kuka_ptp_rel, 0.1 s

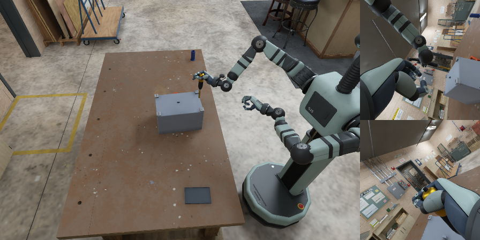R joints 131 46 -2 101 -21 78 44, 596 -501 419, 99 -4 12, -5 -99 9, 0, tips 13 34 101, 18 36 103, 5 30 100, -10 38 102. L joints 79 -3 68 109 -38 54 -143, 392 -256 341, 67 -47 -57, -8 72 -69, 6, tips 14 -26 91, 15 -53 92, 5 -37 62, -9 -34 55. Torso joints 821. Base. Camera 1037 507 1251, -22 -63 -75, -95 33 0

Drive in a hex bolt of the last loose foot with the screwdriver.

R: PTP_REL {A1 0.67, A2 0.38, A3 -3.88, A4 -2.22, A5 -2.80, A6 -3.04, A7 0.67}
L: PTP_REL {A1 0.01, A2 0.02, A3 -0.07, A4 0.05, A5 -0.13, A6 0.01, A7 -0.07}
L: GRIP(5.9)
